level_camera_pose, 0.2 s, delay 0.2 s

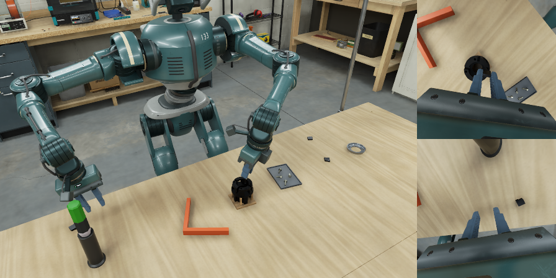R -364 639 630, 16 98 9, -91 18 -37, 32. L 91 618 727, -20 97 15, 57 -1 82, 18. Base. Camera 721, -3 56 83, 100 5 0
R409660408516598509409518463032 L523654432480597515557499582018 B500500500

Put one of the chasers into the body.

R392666401501600501426502433032 L523654432480597515557499582009
